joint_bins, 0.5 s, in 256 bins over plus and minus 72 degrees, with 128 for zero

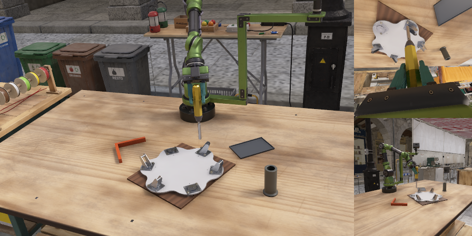R joints -9 -20 13 136 -2 33 -11, 313 132 229, 55 20 -81, -34 94 0, 34. Camera 1436 589 783, -80 -39 -45, -39 92 -10

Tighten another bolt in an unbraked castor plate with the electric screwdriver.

128 132 129 133 130 118 131 1
